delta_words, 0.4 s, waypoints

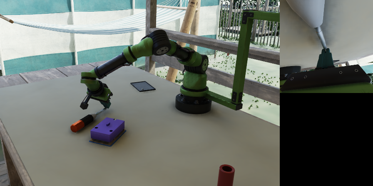R -146 514 1213, 24 77 60, -89 -7 46, 2. Camera 548, 0 35 94, 100 -1 0

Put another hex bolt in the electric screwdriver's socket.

R left 4 tipnear 8 tipright 15 close 2
